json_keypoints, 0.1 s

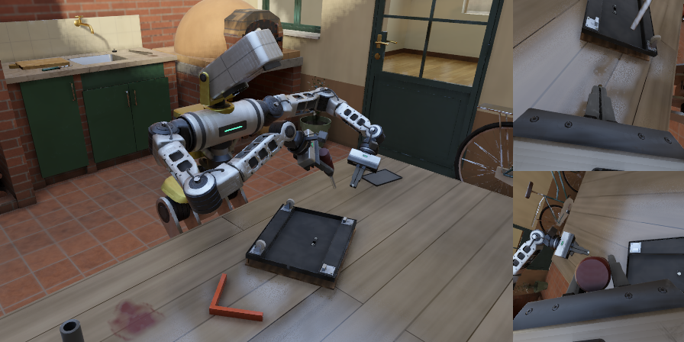R 404 135 230, 25 74 -62, 62 -62 -49, 35. L 376 343 77, 13 -70 -70, -93 -32 16, 2. Base. Camera 1088 -810 748, -66 62 -43, 68 73 1
{"right": {"points": [374.1, 45.4, 304.1, 387.5, 151.6, 243.4, 421.4, 117.9, 216.5]}, "left": {"points": [360.8, 427.3, 161.1, 366.0, 339.4, 78.9, 386.1, 346.3, 75.5]}, "base": [0.0, 0.0, 0.000]}

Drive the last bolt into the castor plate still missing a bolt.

{"right": {"points": [373.7, 44.5, 304.8, 390.3, 147.7, 241.8, 418.1, 120.2, 219.9]}, "left": {"points": [361.8, 387.6, 157.2, 369.0, 290.5, 86.4, 388.4, 295.2, 84.7]}, "base": [-0.1, 0.0, 0.000]}
